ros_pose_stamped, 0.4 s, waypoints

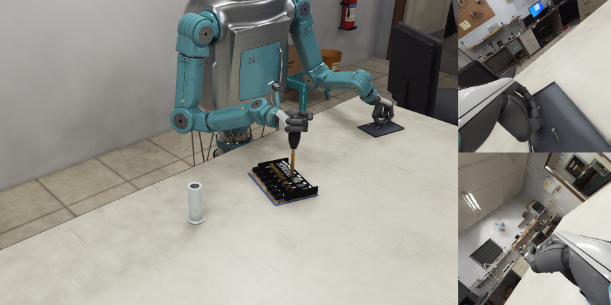R 550 -178 210, 86 50 8, 49 -87 4, 0, tips 36 63 103, 19 34 72, 5 33 71. L 458 364 -3, 17 0 -98, -16 -99 -3, 0, tips 18 -41 104, 20 -53 107, 7 -43 64. Base. Camera 1350 -1232 823, -65 58 -48, 67 75 0
right_pose: {position: {x: 0.5501, y: -0.1777, z: 0.2098}, orientation: {x: -0.652, y: -0.188, z: -0.714, w: 0.175}}
right_gripper: {position: 0.0000}
right_thumb: {thumb_x: 0.0359, thumb_y: 0.0629, thumb_z: 0.1026}
right_index: {index_x: 0.0194, index_y: 0.0344, index_z: 0.0722}
right_middle: {middle_x: 0.0055, middle_y: 0.0334, middle_z: 0.0711}
left_pose: {position: {x: 0.4576, y: 0.3638, z: -0.0026}, orientation: {x: -0.993, y: 0.081, z: -0.087, w: 0.007}}
left_gripper: {position: 0.0000}
left_thumb: {thumb_x: 0.0184, thumb_y: -0.0407, thumb_z: 0.1045}
left_index: {index_x: 0.0200, index_y: -0.0535, index_z: 0.1066}
left_middle: {middle_x: 0.0066, middle_y: -0.0435, middle_z: 0.0644}
base: {forward: 0.0000, left: 0.0000, turn_left: 0.000}

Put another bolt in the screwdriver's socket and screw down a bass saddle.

right_pose: {position: {x: 0.5498, y: -0.1784, z: 0.2096}, orientation: {x: -0.652, y: -0.188, z: -0.713, w: 0.176}}
right_thumb: {thumb_x: 0.0343, thumb_y: 0.0659, thumb_z: 0.1015}
right_index: {index_x: 0.0224, index_y: 0.0444, index_z: 0.0563}
right_middle: {middle_x: 0.0060, middle_y: 0.0444, middle_z: 0.0571}
left_pose: {position: {x: 0.4579, y: 0.3648, z: 0.0110}, orientation: {x: -0.993, y: 0.080, z: -0.091, w: 0.012}}
left_thumb: {thumb_x: 0.0186, thumb_y: -0.0433, thumb_z: 0.1036}
left_index: {index_x: 0.0196, index_y: -0.0506, index_z: 0.1057}
left_middle: {middle_x: 0.0066, middle_y: -0.0441, middle_z: 0.0655}
base: {forward: -0.0001, left: -0.0005, turn_left: 0.000}
